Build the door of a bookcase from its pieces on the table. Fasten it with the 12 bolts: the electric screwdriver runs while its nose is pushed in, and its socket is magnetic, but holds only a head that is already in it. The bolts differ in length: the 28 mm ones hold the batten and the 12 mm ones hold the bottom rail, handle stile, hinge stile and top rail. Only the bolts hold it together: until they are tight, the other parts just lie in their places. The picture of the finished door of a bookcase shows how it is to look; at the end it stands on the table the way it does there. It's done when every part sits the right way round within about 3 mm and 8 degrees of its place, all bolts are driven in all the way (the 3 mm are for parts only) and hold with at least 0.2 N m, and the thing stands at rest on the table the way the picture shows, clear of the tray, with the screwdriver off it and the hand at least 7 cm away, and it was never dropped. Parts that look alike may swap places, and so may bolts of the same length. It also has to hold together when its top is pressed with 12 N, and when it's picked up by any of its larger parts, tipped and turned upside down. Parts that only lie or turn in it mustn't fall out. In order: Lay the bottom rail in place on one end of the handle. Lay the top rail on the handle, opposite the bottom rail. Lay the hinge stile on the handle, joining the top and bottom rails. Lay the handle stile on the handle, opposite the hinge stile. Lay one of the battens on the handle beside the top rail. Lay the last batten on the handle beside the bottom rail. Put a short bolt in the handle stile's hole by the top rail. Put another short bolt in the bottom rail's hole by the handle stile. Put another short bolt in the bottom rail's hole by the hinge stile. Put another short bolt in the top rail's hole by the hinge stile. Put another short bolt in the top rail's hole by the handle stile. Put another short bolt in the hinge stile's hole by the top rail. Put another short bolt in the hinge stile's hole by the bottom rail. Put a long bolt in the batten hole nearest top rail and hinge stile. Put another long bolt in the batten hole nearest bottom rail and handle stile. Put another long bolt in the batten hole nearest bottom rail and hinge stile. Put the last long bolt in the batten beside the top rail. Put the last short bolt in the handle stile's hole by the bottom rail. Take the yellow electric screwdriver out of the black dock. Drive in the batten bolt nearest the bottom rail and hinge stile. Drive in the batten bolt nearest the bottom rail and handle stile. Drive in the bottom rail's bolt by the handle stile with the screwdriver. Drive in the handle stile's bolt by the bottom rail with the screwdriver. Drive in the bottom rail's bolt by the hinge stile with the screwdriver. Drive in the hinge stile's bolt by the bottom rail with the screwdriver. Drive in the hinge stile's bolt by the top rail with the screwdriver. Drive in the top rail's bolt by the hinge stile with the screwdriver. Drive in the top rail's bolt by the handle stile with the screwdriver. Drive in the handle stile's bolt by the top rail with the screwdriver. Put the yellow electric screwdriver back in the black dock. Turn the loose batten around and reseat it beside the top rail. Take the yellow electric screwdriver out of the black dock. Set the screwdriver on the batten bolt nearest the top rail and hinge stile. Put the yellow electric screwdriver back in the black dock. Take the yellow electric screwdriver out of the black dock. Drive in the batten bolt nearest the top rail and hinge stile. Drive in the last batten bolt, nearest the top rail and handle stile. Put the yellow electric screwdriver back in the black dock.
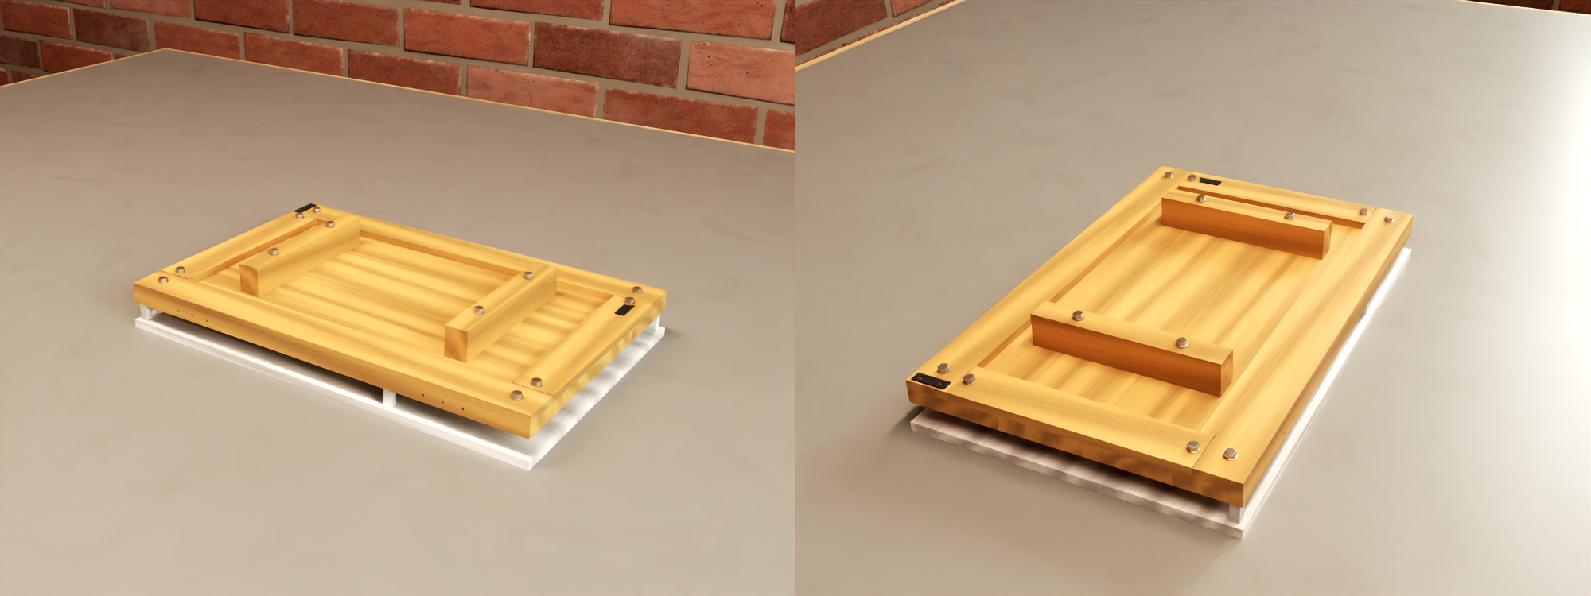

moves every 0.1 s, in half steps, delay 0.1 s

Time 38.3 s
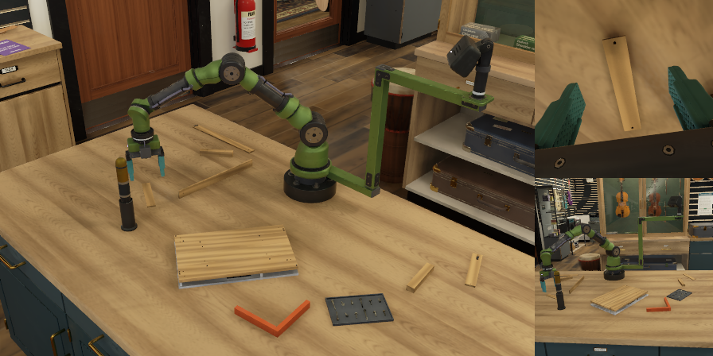C530 R406753684500600500596500529078e476661683

R505514472
R504518469499502502484
R503524475
R503530482
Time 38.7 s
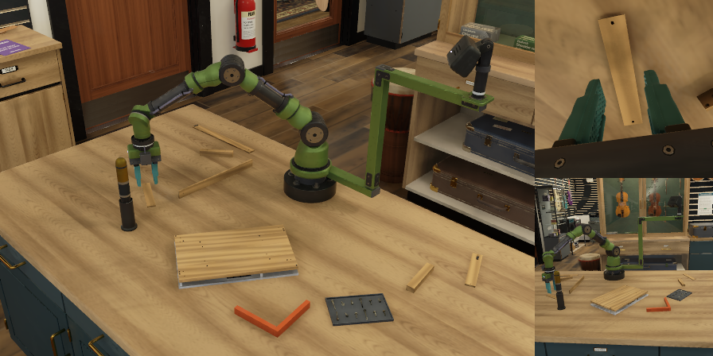C530 R407756678500600500596500528041e476662680

R503530488
R500526494
R500518500
R500508500
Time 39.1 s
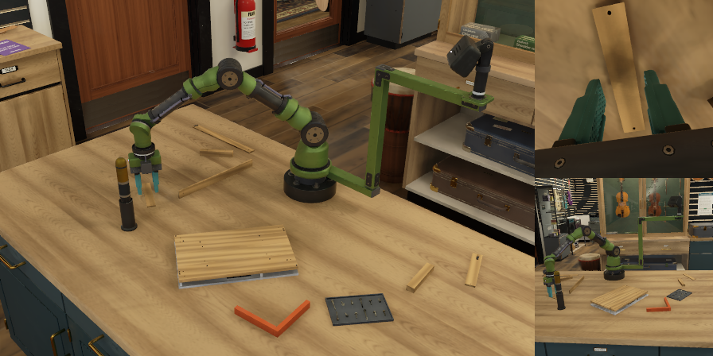C530 R408762676500600500596500528041e474664679

hold
hold
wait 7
R500502500
R500504500
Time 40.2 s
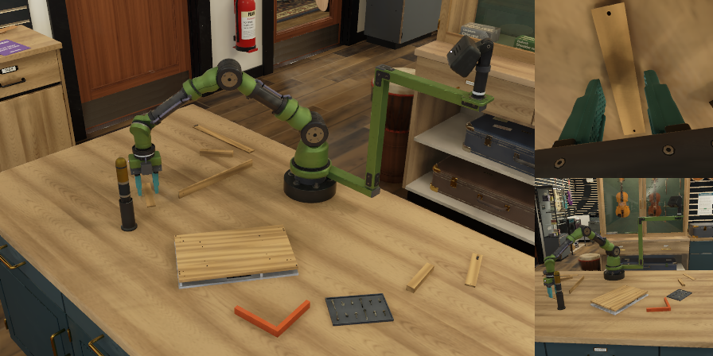C530 R408762676500600500596500528041e474664679

R500506500
R499506502
R499508502
R500508500
